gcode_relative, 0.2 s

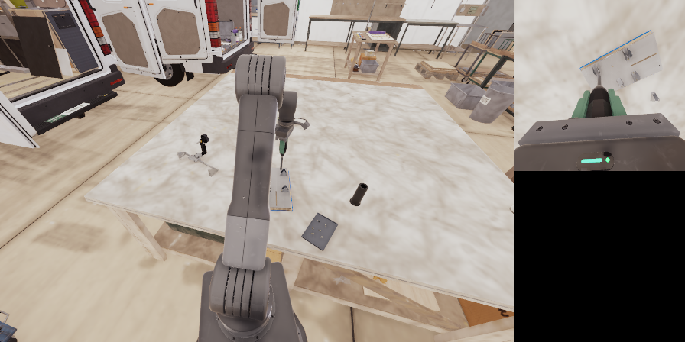R 626 -230 194, -1 -1 -100, -85 53 0, 32. Base. Camera -85 -12 736, 72 -10 -68, -13 -99 0

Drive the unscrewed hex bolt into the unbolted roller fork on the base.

G91 G1 X2.2 Y0.5 Z-5.3 A0.0 B0.2 C12.2 S0.0
